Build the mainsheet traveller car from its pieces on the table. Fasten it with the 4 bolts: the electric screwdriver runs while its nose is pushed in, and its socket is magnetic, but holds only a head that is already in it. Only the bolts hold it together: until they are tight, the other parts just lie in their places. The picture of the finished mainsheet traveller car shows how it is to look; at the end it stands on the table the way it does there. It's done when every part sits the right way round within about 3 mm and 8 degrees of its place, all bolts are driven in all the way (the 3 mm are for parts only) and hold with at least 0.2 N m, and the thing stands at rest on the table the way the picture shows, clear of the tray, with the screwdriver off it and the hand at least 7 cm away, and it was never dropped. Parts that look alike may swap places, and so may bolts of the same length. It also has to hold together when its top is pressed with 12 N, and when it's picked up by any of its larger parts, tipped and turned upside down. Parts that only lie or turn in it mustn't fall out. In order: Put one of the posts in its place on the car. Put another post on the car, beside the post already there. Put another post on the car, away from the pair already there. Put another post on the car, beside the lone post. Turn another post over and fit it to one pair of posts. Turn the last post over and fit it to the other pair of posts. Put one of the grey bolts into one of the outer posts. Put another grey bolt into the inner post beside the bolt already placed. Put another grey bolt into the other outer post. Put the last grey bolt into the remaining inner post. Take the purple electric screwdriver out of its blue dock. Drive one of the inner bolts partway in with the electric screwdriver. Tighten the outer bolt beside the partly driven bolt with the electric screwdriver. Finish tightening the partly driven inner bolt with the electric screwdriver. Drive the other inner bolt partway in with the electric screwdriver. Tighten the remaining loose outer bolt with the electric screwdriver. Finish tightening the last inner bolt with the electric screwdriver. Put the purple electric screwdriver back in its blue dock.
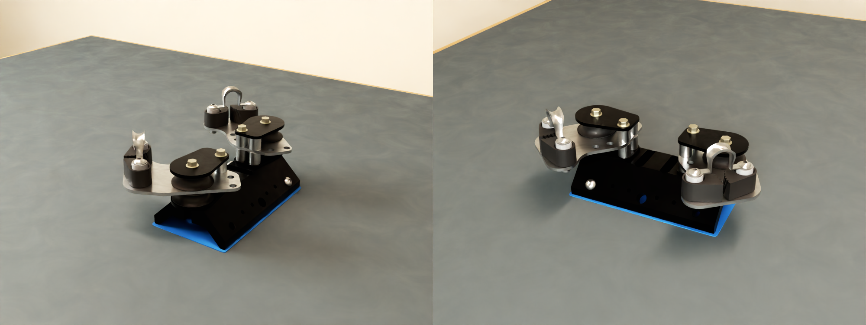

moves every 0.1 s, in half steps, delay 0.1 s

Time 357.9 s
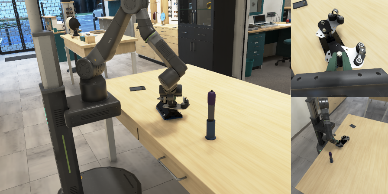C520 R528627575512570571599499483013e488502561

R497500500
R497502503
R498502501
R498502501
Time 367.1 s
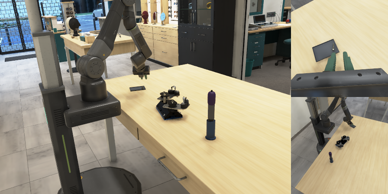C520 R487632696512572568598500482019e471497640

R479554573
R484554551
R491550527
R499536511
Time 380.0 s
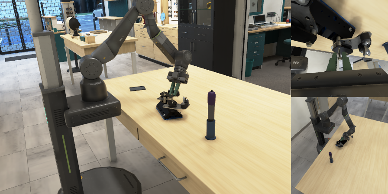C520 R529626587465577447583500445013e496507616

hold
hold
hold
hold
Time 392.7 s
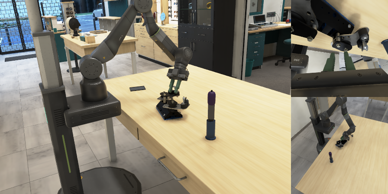C520 R530618585465579450582500443024e490500612

R521420453512508493500
R526428443512508490500
R527436438512510490500
R530444435512512490500
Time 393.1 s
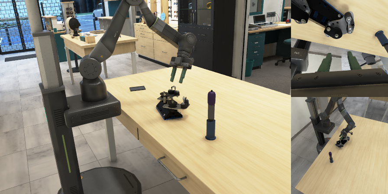C520 R535601574468586460579500438058e482492601

R535450431511512488500
R536456427513510487500
R536458423513510487500
R537464422514512486500
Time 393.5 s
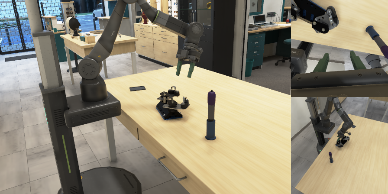C520 R543591559473592472573501432058e481491591

R543470422513512484500
R543476419512512486500
R541482416513512484500
R541490413512512483500
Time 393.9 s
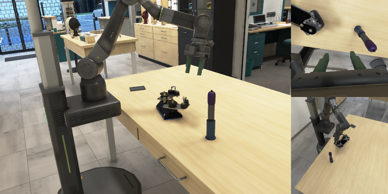C520 R552585543479596482567501426058e484493582

R539496415512514483500
R538504423513514482500
R536510430512512480500
R527520448509510483500
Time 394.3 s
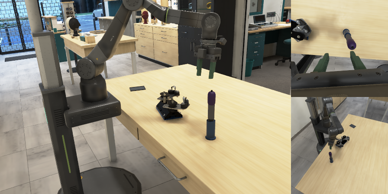C520 R563585523492600496558501419058e490502568

R517530466506508488500
R506530485504506492500
R499522496
R497510500
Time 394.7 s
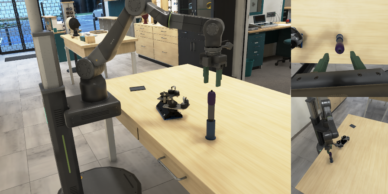C520 R566592516500600500554500416058e492505563

hold
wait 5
R496498501
hold
hold
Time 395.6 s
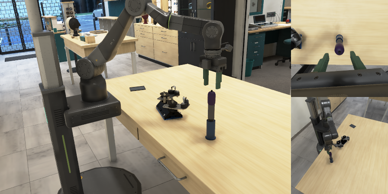C520 R566593516500600500554500416058e492505563

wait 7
R498500501
R498508501
R498518501
R497532503
R497546503
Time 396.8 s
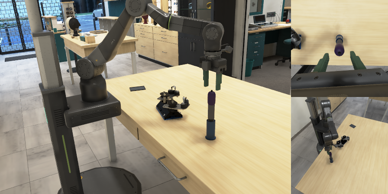C520 R566595516500600500554500416058e492505563

R498552501
R498552501
R496552501
R496548501
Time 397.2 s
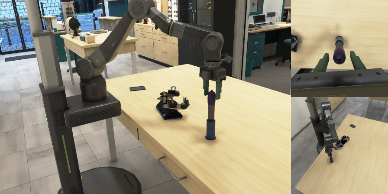C520 R566606516500600500554500416058e495509562

R497534500
R497522500
R498510501
hold
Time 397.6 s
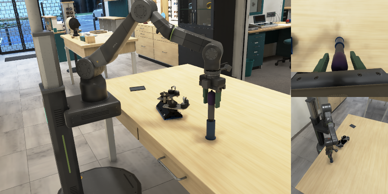C520 R566615516500600500554500416058e498512561

hold
R496496501500500500460
R496496501500500500460
R497498500500500500460
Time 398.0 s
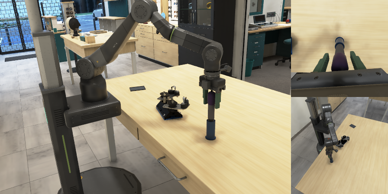C520 R566615516500600500554500416058e498512561

R498498501500500500460
R498498501500500500490
R498498501500500500490
R498498501500500500490
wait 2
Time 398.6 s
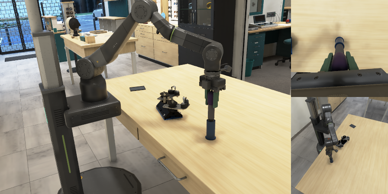C520 R566615516500600500554500416034e498512561

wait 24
R497494503
R496486501
R496470501
R498452501
R498444501
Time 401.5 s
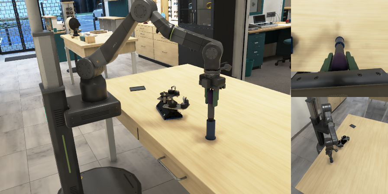C520 R566611516500600500554500416034e496510562

R496444501
R496444501
R497442500
R497442500
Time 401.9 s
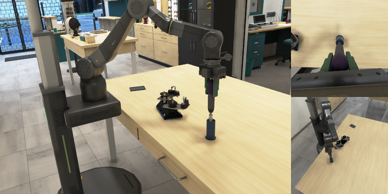C520 R566601516500600500554500416034e494507563

R497444500
R493444511
R483442529
R468444553
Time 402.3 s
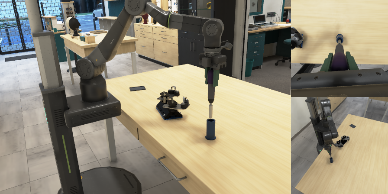C520 R565588517500600500554500416034e488501566

R459454574
R455464587
R450476591
R447484591
